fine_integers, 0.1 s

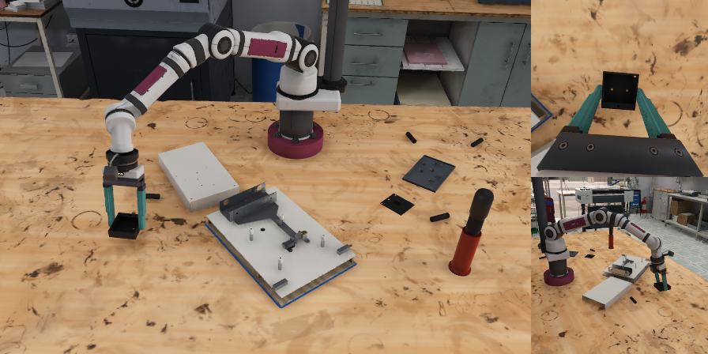R 444 -394 60, 26 -3 -96, -9 -100 1, 61. Camera 1276 -46 815, -80 -3 -60, -4 100 0
44447,-39432,5970,30916,-1454,4151,6066

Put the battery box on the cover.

43204,-38439,6171,31228,967,4189,5067
